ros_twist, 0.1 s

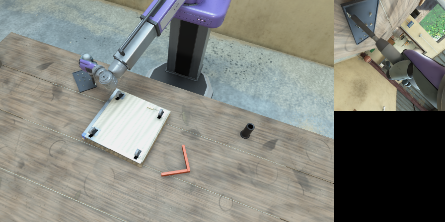R 540 -356 161, -90 -43 -5, 43 -89 -16, 0, tips 35 64 102, 19 32 74, 6 29 74, -8 26 69, -20 27 71. Base. Camera 1275 283 1107, -51 -14 -85, -35 94 5

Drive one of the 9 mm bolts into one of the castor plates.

twist: {linear: {x: 0.000, y: 0.000, z: 0.000}, angular: {x: 0.00, y: 0.00, z: 0.00}}
gripper: {position: 0.000}
thumb: {thumb_x: 0.000, thumb_y: 0.000, thumb_z: 0.000}
index: {index_x: 0.000, index_y: 0.000, index_z: 0.000}
middle: {middle_x: 0.000, middle_y: 0.000, middle_z: 0.000}
ring: {ring_x: 0.000, ring_y: 0.000, ring_z: 0.000}
little: {little_x: 0.000, little_y: 0.000, little_z: 0.000}
cmd_vel: {linear: {x: 0.000, y: 0.000}, angular: {z: 0.00}}
